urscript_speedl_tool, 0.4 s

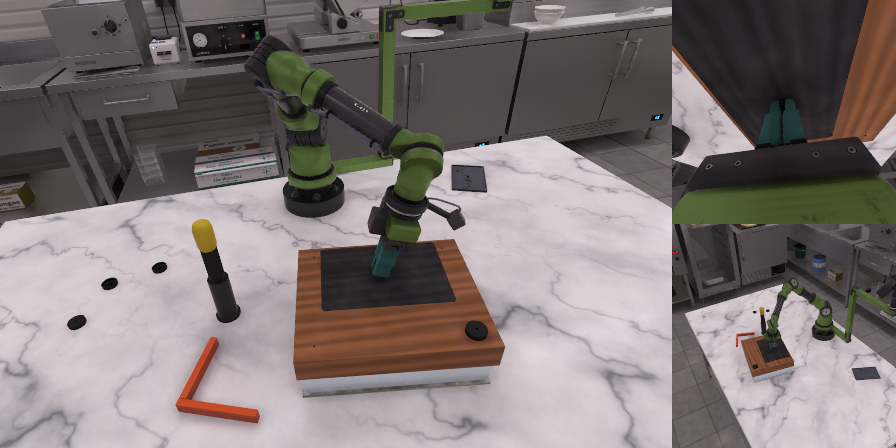R 55 478 531, -26 96 -1, 5 0 -100, 7. Camera 592, -3 58 81, 100 5 0

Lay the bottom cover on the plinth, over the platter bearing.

speedl(in_tool([0.000, 0.000, 0.000, 0.00, -0.01, 0.00]), a=5)
rq_move(198)
